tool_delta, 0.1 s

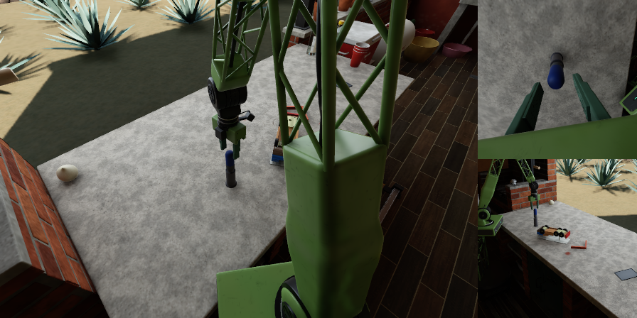R -32 547 524, 0 100 -1, 71 -1 -71, 55. Base. Head -8 48. Camera 739, 0 74 67, 100 0 0

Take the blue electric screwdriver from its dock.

R500500521500500500500 E500500
